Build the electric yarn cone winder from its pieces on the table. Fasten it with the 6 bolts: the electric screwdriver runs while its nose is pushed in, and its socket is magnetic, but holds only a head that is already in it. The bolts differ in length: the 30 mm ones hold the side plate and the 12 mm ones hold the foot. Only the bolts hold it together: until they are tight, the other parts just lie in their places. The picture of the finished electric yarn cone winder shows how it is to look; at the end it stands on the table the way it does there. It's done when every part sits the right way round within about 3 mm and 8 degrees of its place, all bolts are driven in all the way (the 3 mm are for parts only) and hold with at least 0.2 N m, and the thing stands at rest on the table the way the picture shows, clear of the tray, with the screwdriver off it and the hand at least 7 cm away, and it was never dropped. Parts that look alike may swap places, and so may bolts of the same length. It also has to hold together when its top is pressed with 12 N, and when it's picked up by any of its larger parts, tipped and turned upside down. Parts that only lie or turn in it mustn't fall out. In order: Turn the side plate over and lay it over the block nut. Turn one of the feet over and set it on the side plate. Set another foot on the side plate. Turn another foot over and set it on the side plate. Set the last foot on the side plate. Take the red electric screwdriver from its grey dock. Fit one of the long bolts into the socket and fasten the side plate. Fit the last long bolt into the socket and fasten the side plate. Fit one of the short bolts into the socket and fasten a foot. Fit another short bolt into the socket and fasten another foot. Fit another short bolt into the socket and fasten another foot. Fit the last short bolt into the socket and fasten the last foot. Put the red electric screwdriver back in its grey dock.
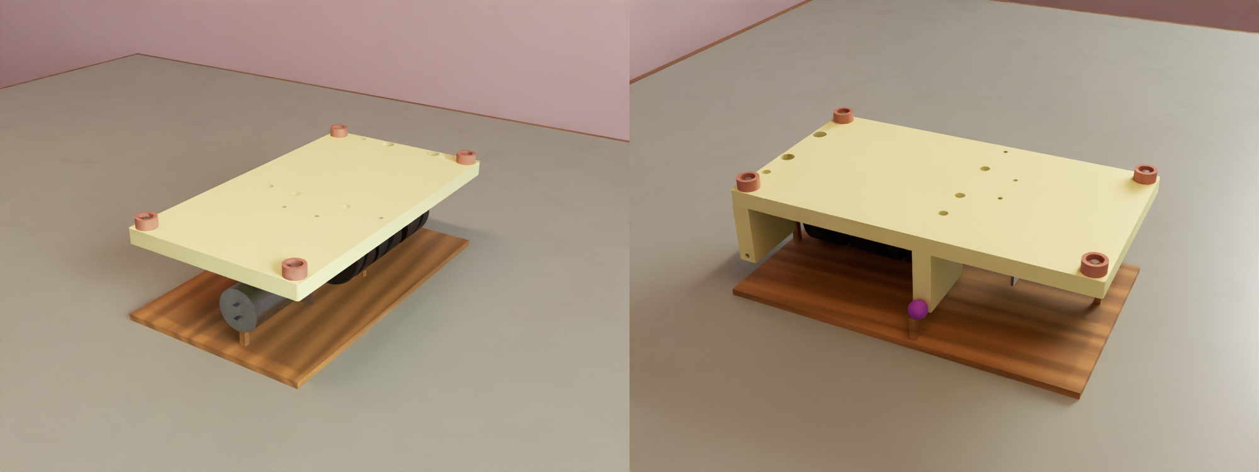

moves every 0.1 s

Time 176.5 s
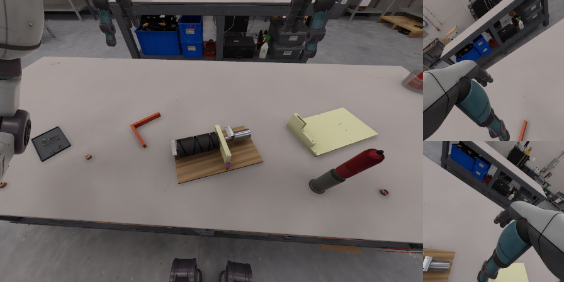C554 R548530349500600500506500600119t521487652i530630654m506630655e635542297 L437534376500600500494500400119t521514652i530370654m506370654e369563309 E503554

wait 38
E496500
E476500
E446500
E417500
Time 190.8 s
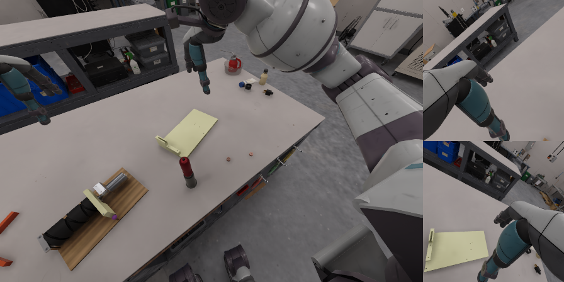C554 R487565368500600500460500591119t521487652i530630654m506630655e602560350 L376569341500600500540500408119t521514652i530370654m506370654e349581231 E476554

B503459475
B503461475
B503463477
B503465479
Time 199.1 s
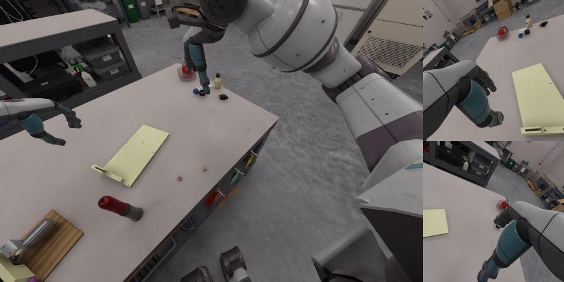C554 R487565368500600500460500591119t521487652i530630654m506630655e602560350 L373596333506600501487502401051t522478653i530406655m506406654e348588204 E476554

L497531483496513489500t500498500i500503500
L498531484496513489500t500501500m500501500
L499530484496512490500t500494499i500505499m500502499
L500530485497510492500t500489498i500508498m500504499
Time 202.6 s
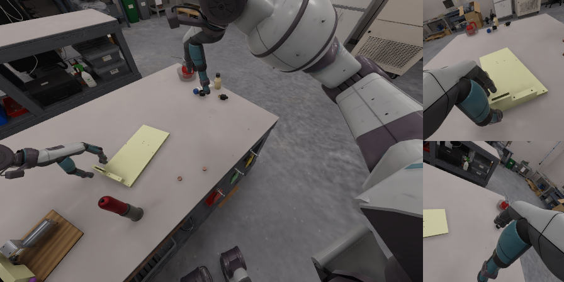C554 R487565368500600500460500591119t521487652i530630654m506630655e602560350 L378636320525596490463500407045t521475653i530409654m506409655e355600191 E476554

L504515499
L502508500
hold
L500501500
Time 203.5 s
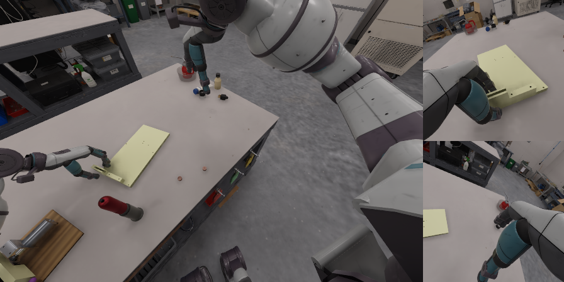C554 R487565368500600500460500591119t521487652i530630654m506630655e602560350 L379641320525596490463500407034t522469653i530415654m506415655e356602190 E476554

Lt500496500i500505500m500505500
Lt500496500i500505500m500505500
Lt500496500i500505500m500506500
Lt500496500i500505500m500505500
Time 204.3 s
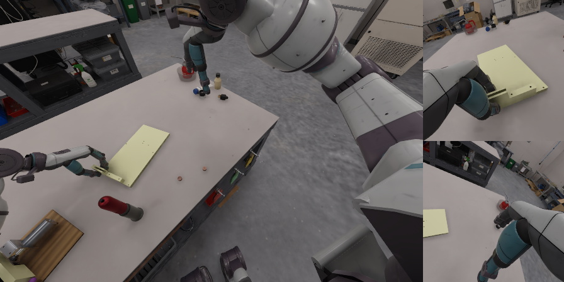C554 R487565368500600500460500591119t521487652i530630654m506630655e602560350 L379641320525596490463500407011t521459654i530427655m506428655e356602190 E476554

Lt500495500i500505500m500501500
Lt500500499i500503500m500500499
Lt501491497i500505498m500504498
Lt502482494i500511496m500508497
Lt503473490i500516493m500511495
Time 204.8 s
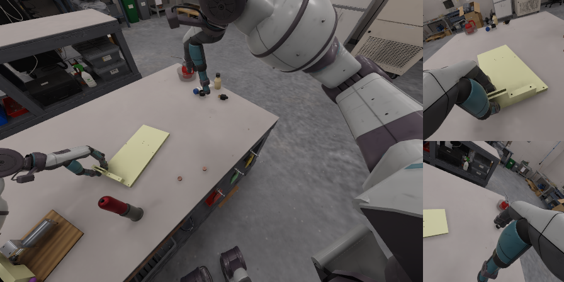C554 R487565368500600500460500591119t521487652i530630654m506630655e602560350 L379641320525596490463500407007t521457653i530429655m506429655e356602190 E476554

hold
hold
Lm501510496
hold
hold
hold
hold
hold
Li498516494
hold
hold
hold
hold
hold
hold
hold
hold
hold
Lt502475491
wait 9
Rt500503501i500497501m500497500 L500498500500500501500
Rt500506501i500493501m500493500 L501494501500501503500
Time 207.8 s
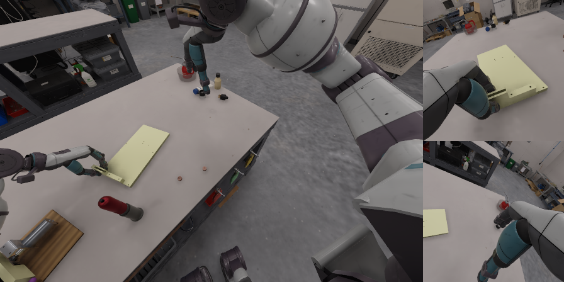C554 R487565368500600500460500591119t521488652i530628654m506629654e602560350 L379641320524597491463500407007t521456653i529430655m505429655e356602190 E476554

Rt500510501i500490501m500490500 L502486503500501507500i500516493
Rt500511501i500490500m500489500 L503476505500502512500
Rt500511500i500491500m500489500 L504466509500503516500m501510495
Rt500510500i500490500m500489500 L503463513501505519500
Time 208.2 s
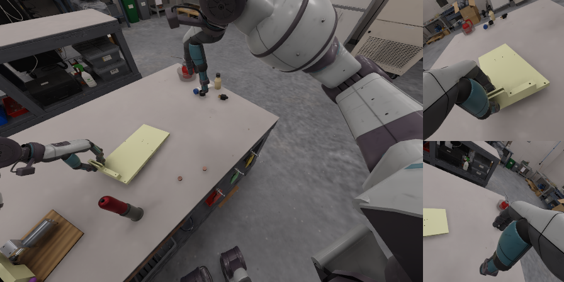C554 R487565368500600500460500591093t522502654i530615655m506615654e602560350 L380631322507599490460494409006t521457653i529430654m506429655e354598194 E476554

Rt500510500i500489500m500489500 L502464517502508520500
Rt500510500i500490500m500489500 L502468520502510520500
R499500499501498500500t500511500i500490500m500489500 L502469521502511519500
R496500498502495500500t500509500i500490500m500489500 L502469522503512518500i500515494
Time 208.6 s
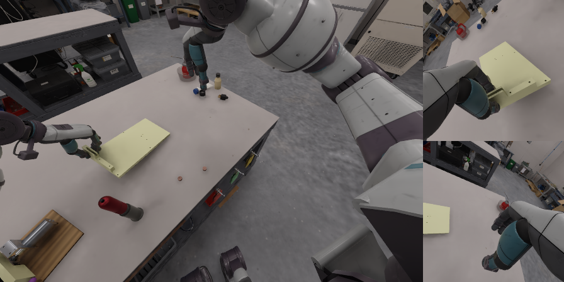C554 R487565368500600501458499591067t522514654i530602655m506601655e603560350 L379619330480598494451484414007t521457653i529430654m506429655e351594206 E476554

R491498497504490500500t500509500i500489500m500489500 L502470523503513517500
R485496496506484499500t500509500i500489500m500490500 L503472524504513516500
R479495494508479499500t500509500i500495500m500495500 L504475525505514516500
R477495493509476499500t500499500m500499500 L504477524505515516500
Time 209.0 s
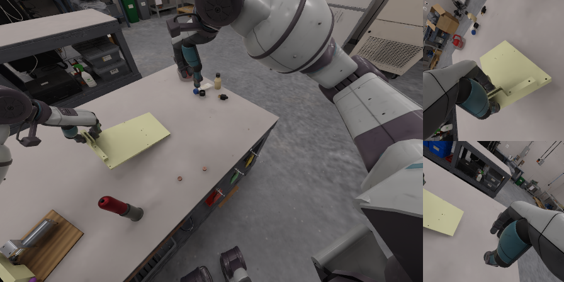C554 R480564366501600510438493578046t522524654i530591655m506591655e601560350 L378608340458591505440477423007t521457653i530430654m506429655e351590219 E476554

R476495494510476499500t500504499i500494499m500497499 L505478524505516515500
R477495495510476499500t501511498i500490498m500494499 L505477524506516514500
R477495495510475499500t501515498i500489498m500493499 L506478524506516513500
R477495495509475499500i500494499m500496499e497499502 L506478524506517512500
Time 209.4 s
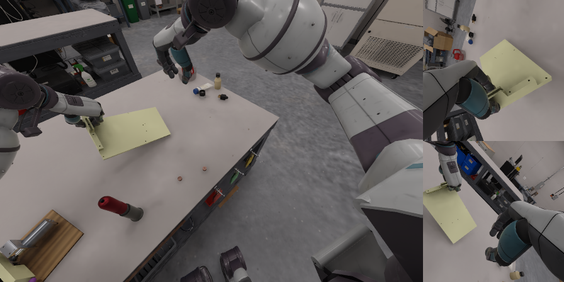C554 R471562365498597523415486551028t522534652i530581653m506585653e598561351 L380599351445581522430470436007t522457653i530430654m506429655e351587228 E476554

R478495495509475499500t499494501i500507501m500504501 L507480523506518511500
R478495495509475499500m500505501 L508482523507518511500
R478496494509475499500 L510483521508517511500
R478497495509475500500 L511484518508517510500
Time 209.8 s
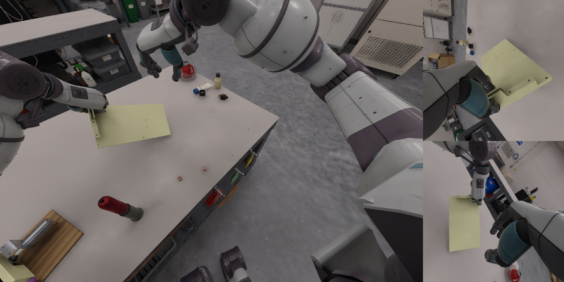C554 R461560363490594534403484517041t521527653i530589654m506589654e595560353 L383592361442569543421464451006t522457653i530430654m506429655e352585234 E476554

R478498496509475500500 L511485515508518509500
R479499497509475500500 L511486514509518509500
R480499498508475500500 L511487512509518508500t501475491
R482501499508475500500 L511488510510518507500m501511495
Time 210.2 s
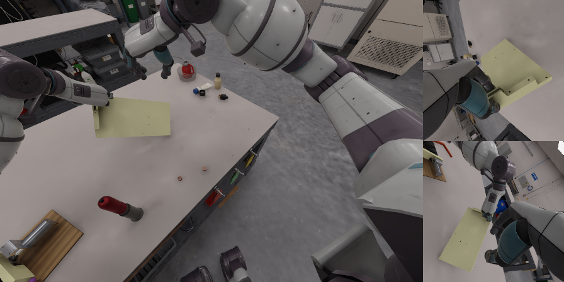C554 R452559363478589539403484481042t521527653i530589654m506589654e591562354 L388586368448557563415459467006t522456653i530430654m506429655e351584234 E476554

R483502501507475500500 L510489508510518507500
R484504503507475499500e489502503 L509491507511518507500
R484505504507475499500 L508492505511518506500
R485506505506474500500 L506494503512518505500
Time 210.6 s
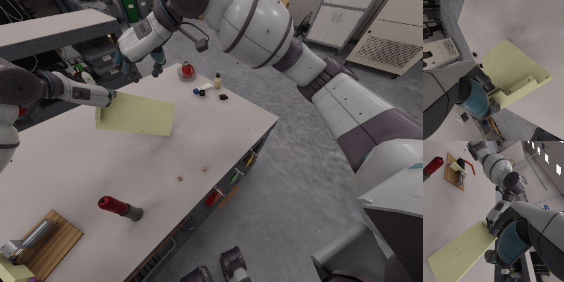C554 R445561364465585538416489447042t521527653i530589654m506589654e586563355 L392582371461542582413455482006t522456653i530430654m507429655e350584230 E476554

R487509506505474500500 L505496501512518504500m500511494
R489510507505474500500 L504496499512518503500
R491513509504474500500 L503497498513518503500
R493514512503474500500 L501499497513518502500
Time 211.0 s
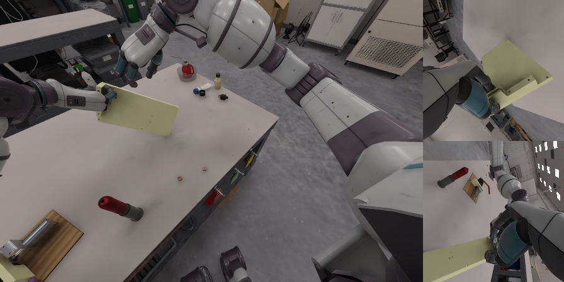C554 R440565367452583528441493419042t521527653i530589654m506589654e578567356 L395580372481526595412453496006t522456653i530430654m506429655e348585222 E476554

R494516514502474499500 L500501496513517502500
R494518515502474499500 L498502495512515501500
R494520516502474499500e469501504 L497502496510512500500
R494521519502474499500 L497502497507508500500
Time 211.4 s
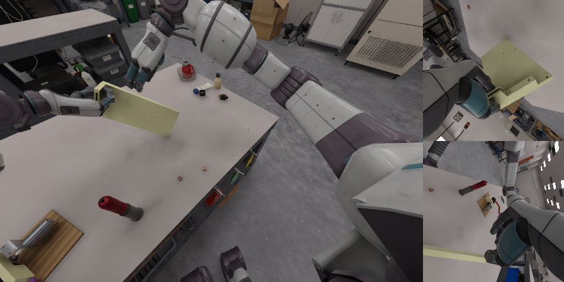C554 R437572372444582510474495403042t521527653i530589654m506589654e567570357 L395580371500511599413452505006t522456653i530430654m506429655e349587214 E476554

R491523517502478499500 L499500499505505500500
R486528511501484499500
R485528505501491498500
R488521502 L500499499
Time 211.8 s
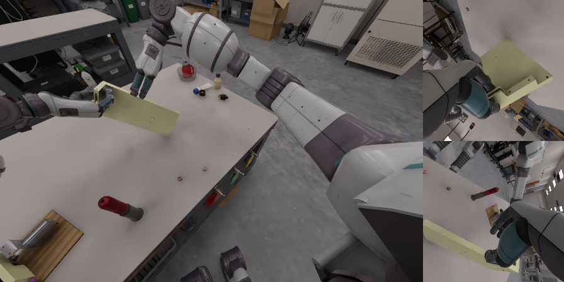C554 R432583376444583499495496400042t521527653i530589654m506589654e554572357 L394580370503508600413452506006t522456653i530430654m506429655e349589213 E476554

R493511500
hold
R500500500501500500500
hold
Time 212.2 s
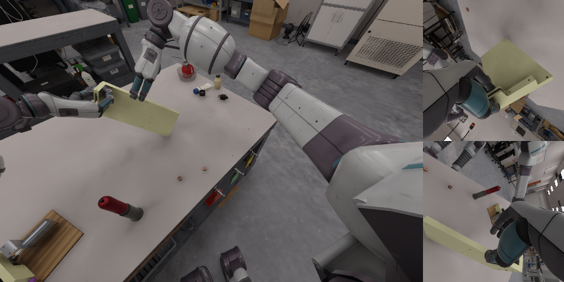C554 R431584376444583500495497400042t521527653i530589654m506589654e552572357 L394580370503508600413452506006t522456653i530430654m506429655e349589213 E476554

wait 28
Lm500512494
hold
hold
hold
hold
hold
hold
hold
hold
hold
Lt501475491
hold
hold
hold
hold
hold
hold
hold
hold
R500500500
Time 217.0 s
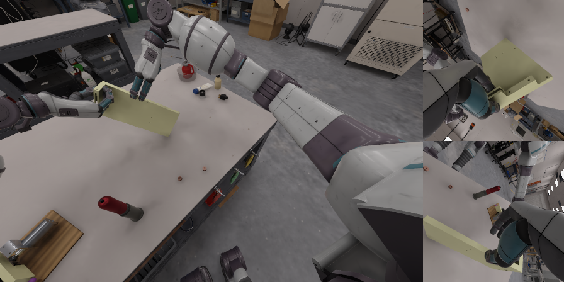C554 R431584376444583500495497400042t521527653i530589654m506589654e552572357 L394580370503509600413452506006t521456653i530430654m505429655e349589213 E476554

R498503503498498500500 Lt500475491
R495506507495496501500
R490512509494494501500e479500499
R487517509494494501500
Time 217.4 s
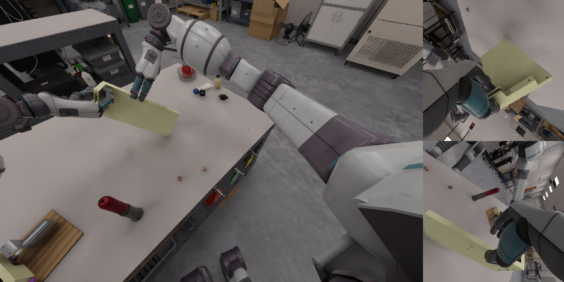C554 R428588378443582491501490400042t521527653i530589654m506589654e547573357 L394580370502509600413452506006t521456653i530430654m505429655e349589213 E476554

R484520504496496501500
R484523499
R484523496
R485522497501500500500
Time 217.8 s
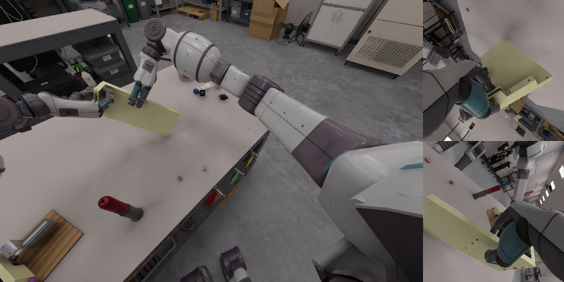C554 R422597378443581487504487401042t521527653i530589654m506589654e539575355 L394580370503509600413452506006t521456653i530430654m505429655e349589213 E476554

R486518497e489503497
R487515498
R490511498
R493511497
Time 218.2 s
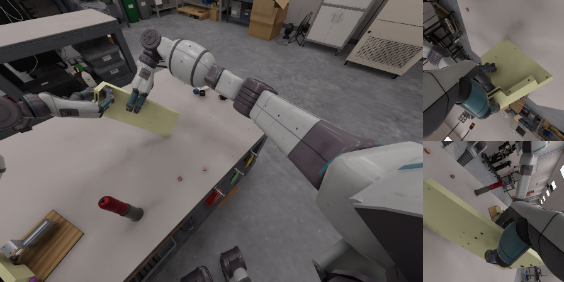C554 R417603378443581488504488401042t521527653i530589654m506589654e535577354 L394581370503509600413452506006t521456653i530430654m505429655e349589213 E476554

R497506498
hold
hold
Rt500504500i500498500m500497500
Rt500505500i500496500m500495500
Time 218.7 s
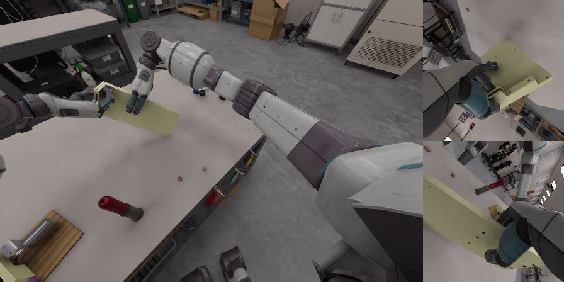C554 R416604377443581488504488401039t521528653i530588654m506588654e534578354 L394581370503509600413452506006t521456653i530430654m505429655e349589213 E476554

Rt500505500
Rt500504500i500496500m500495500
Rt500504500i500496500m500495500
Rm500495500
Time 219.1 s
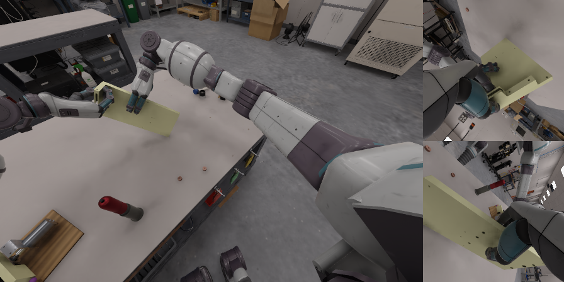C554 R416604377443581488504488401028t521534653i530583654m506582654e534578354 L394581370503509600413452506006t521456653i530430654m505429655e349589213 E476554

Rt500504500i500496500m500495500
Rt500504500i500496500m500495500
Rt500504500m500495500
Rt500504500i500496500m500495500
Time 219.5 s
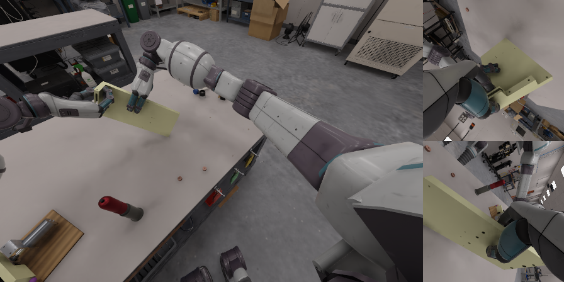C554 R416604377443581488504488401019t522538653i530578654m506576654e534578354 L394581370503509600413452506006t521456653i530430654m505429655e349589213 E476554

Rt500504500i500496500m500495500
Rt500504500i500496500m499500500 Lm502513493
Rt500504500i500496500m500501500
Rt500504500i500496500
Rt500499500i500498500 L500500500m500512494
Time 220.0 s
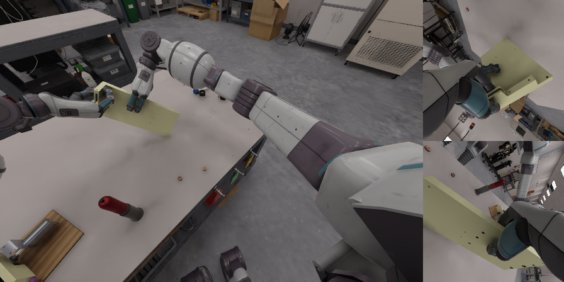C554 R416604377443581488504488401012t522542653i530574655m506575655e534578354 L394581371503509600413452506006t521456653i530430654m507429655e349589213 E476554

Rt501508497i500495498m500496498
Rt502518494i500490496m500493497
Rt503526490i500485494m500491496
Rt502524491 L501499499
Li499514495
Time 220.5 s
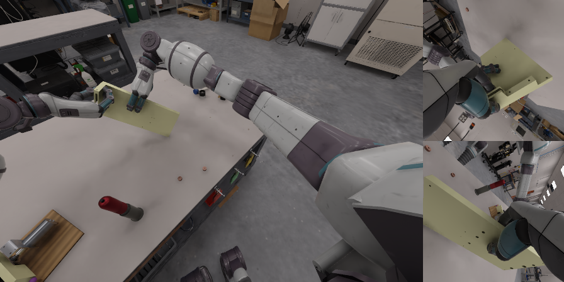C554 R416604377443581488504488401008t522544652i530573654m505573654e534578354 L394581371503508600413452506006t521457653i530430654m506429655e349589213 E476554

Rm501492497
hold
hold
hold
hold
hold
hold
hold
hold
hold
hold
Ri499485494
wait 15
L500500500t500481493i500511496m501509495
Lt500493498i500504499m500503499
Lt500501500i500499500m500499500
hold
Li500499500m500499500
Lt499500500i500499500m500499500
Lt499502500i500497500m500497500
Lt500506499i500493499m500492499
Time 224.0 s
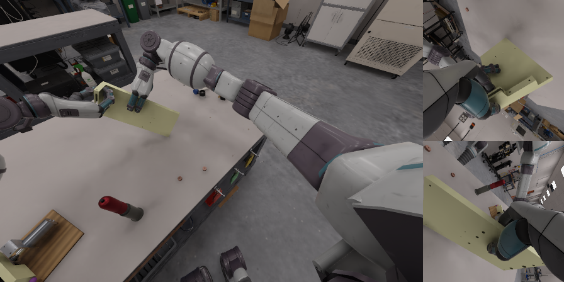C554 R416604377443581488504488401008t522544652i530573654m506573654e534578354 L394581371503508600413452506012t521460654i530427655m506427655e349589213 E476554

Lt500510499i500490500m500490499
Lt500511499i500489500m500489499
Lt500510500i500489501m500490500
hold
